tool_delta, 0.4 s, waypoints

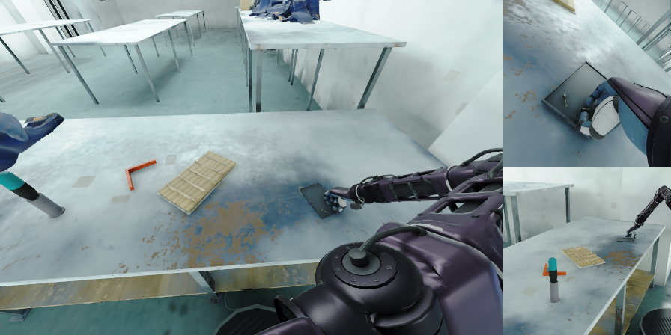R 305 578 370, -11 99 -13, -44 7 89, 6, tips 14 26 90, 15 52 91, 6 36 62, -8 34 55, -18 33 50. Base. Head -34 44. Camera 583, 0 70 71, 100 0 0

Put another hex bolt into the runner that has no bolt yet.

R499501503500500500500t500500500i500500500m500500500r500500500l500500500 B500500500
